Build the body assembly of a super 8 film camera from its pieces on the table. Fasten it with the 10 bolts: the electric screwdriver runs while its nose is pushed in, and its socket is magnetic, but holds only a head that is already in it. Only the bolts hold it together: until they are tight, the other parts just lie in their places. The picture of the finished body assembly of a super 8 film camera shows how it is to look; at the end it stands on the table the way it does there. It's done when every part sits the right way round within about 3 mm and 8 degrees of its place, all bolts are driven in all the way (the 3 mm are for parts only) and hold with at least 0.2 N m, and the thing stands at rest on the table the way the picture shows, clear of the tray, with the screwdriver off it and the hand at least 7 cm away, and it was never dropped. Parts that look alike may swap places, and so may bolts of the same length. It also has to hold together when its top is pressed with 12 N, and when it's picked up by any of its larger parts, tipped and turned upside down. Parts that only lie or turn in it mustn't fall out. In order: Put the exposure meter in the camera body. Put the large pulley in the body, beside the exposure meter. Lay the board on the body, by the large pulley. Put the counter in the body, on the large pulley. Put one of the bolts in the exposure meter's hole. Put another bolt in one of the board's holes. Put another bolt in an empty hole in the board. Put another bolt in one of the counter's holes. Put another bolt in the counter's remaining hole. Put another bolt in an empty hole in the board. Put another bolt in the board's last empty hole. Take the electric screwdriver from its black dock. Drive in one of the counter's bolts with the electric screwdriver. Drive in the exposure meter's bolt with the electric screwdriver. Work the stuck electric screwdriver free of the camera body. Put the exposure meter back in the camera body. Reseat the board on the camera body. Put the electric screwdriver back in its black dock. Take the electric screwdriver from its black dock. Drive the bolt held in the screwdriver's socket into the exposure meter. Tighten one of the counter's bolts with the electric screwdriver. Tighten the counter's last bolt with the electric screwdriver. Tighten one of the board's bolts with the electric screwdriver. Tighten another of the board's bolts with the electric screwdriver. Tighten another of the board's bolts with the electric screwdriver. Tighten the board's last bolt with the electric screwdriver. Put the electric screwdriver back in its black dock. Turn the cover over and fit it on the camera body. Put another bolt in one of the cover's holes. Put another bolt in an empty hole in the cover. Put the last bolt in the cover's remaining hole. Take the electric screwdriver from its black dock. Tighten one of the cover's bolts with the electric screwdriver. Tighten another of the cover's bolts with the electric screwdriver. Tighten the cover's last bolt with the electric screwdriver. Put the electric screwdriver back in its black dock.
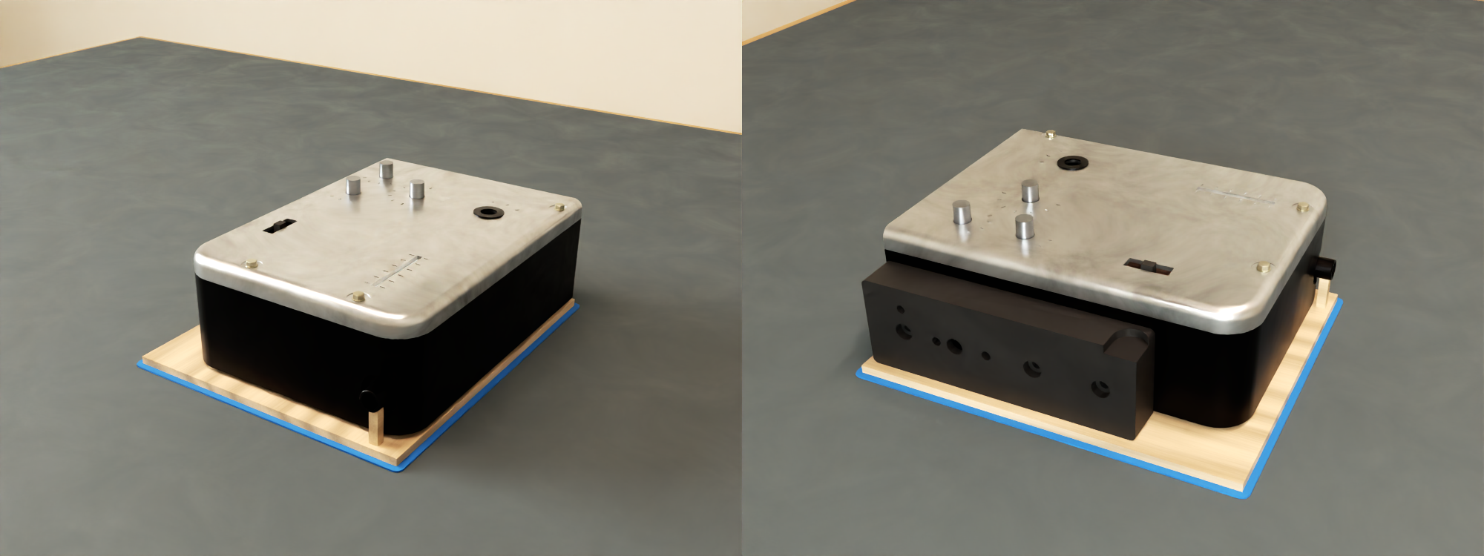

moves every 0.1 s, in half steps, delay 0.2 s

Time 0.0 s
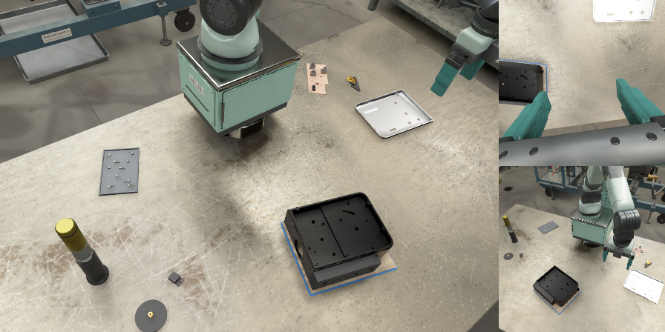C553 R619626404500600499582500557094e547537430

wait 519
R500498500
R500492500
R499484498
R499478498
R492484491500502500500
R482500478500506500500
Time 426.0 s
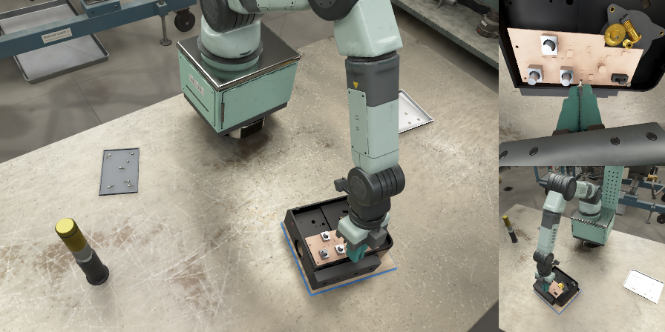C553 R571687331512598483584499554006e541565384

R500504500
R500506500
R500504500
hold
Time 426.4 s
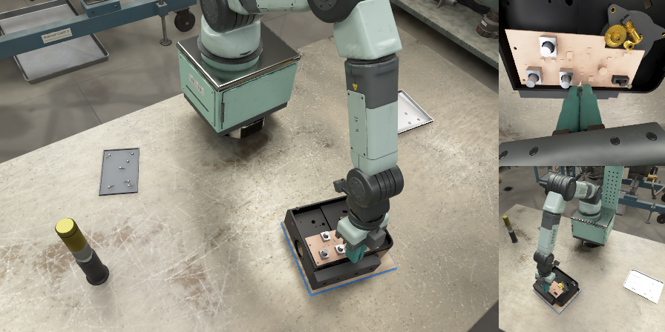C553 R571688331512598483584499554006e541565383

hold
hold
hold
hold
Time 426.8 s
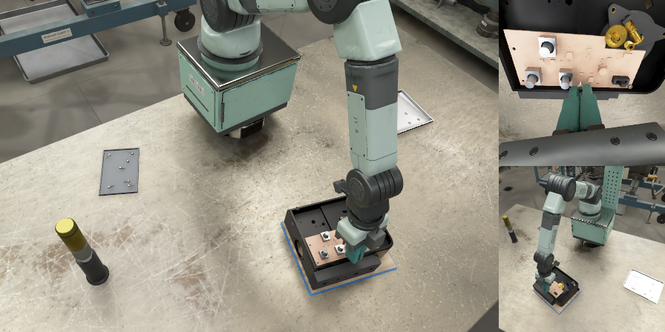C553 R571689331512598483584499554006e541566383

hold
hold
hold
hold
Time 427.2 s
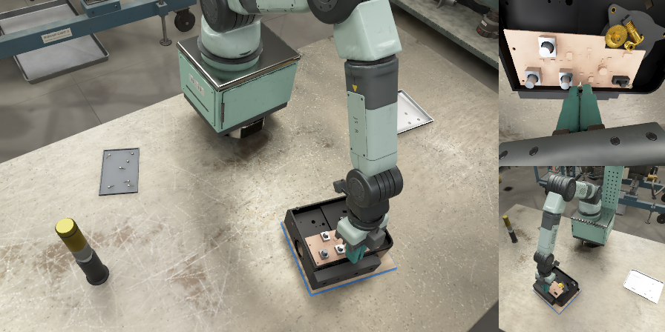C553 R571689331512598483584499554006e541566383

hold
hold
hold
hold
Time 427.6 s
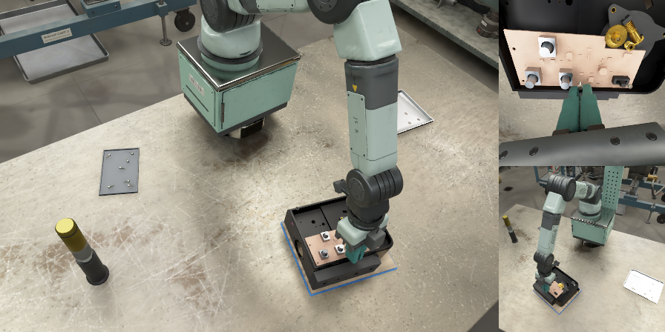C553 R571689331512598483584499554006e541566383

hold
hold
hold
hold
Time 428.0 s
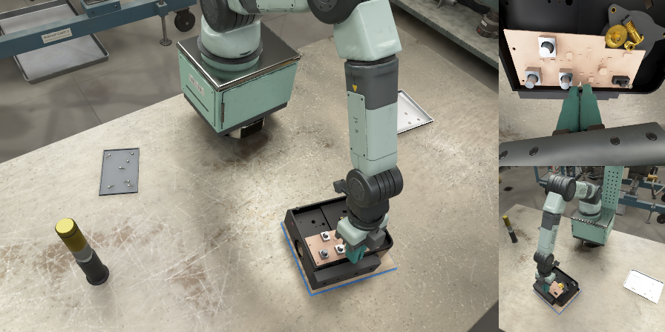C553 R571689331512598483584499554006e541566383

hold
hold
hold
hold
R500500500500500500515
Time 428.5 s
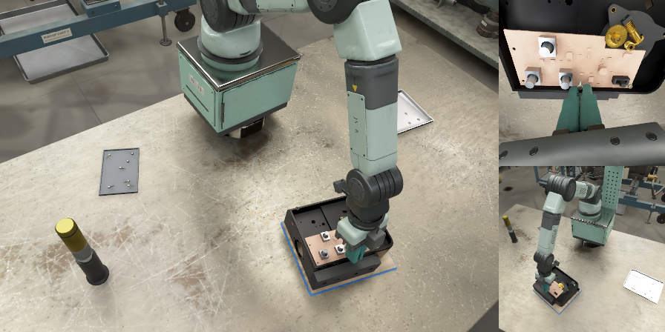C553 R571689331512598483584499554006e541566383

R500500500500500500504
hold
hold
hold
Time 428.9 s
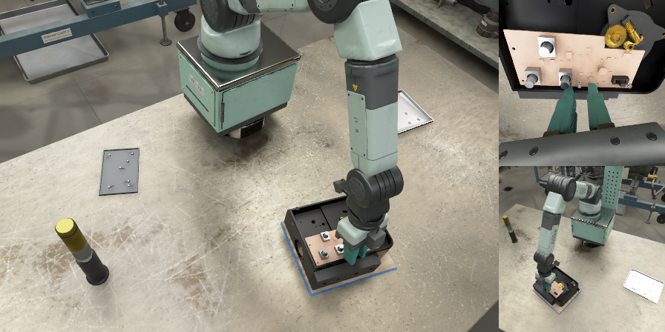C553 R571689331511598483584499554012e541566383

hold
hold
hold
hold
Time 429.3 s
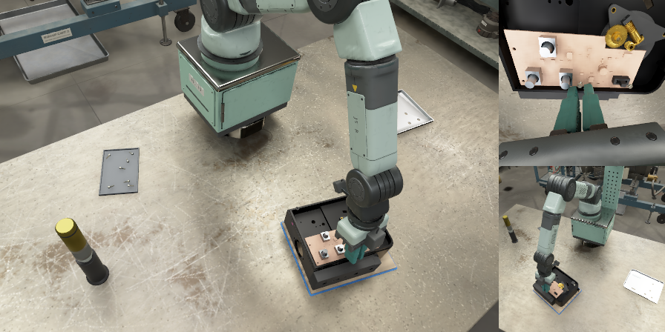C553 R571689331511598483584499554010e541566383

hold
hold
hold
hold
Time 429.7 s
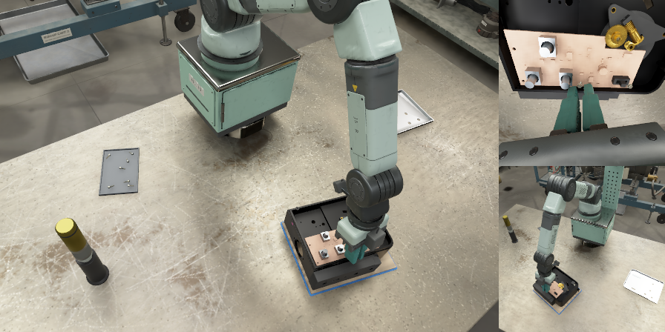C553 R571689331512598483584499554010e541566383

hold
hold
hold
hold
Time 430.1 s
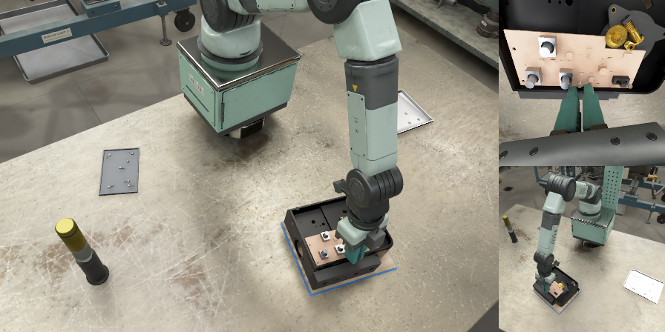C553 R571689331512598483584499554010e541566383

hold
hold
hold
hold
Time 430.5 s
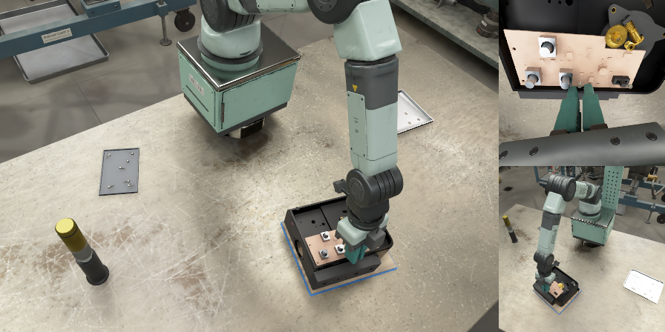C553 R571689331512598483584499554010e541566383

hold
hold
hold
hold
hold
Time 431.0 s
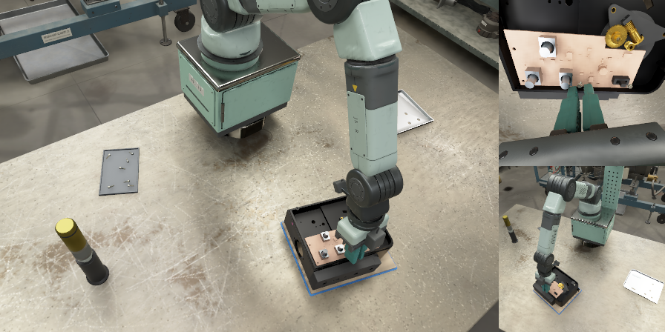C553 R571689331512598483584499554010e541566383

hold
hold
hold
hold
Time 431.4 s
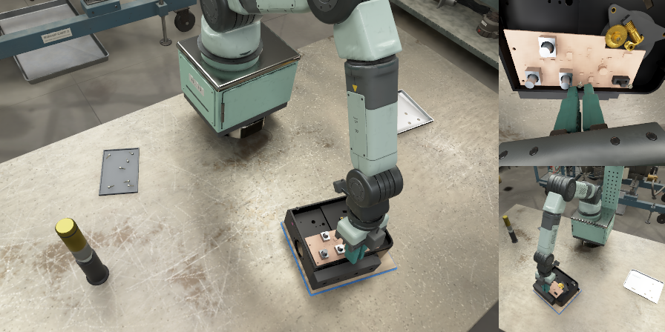C553 R571689331512598483584499554010e541566383

hold
hold
hold
hold
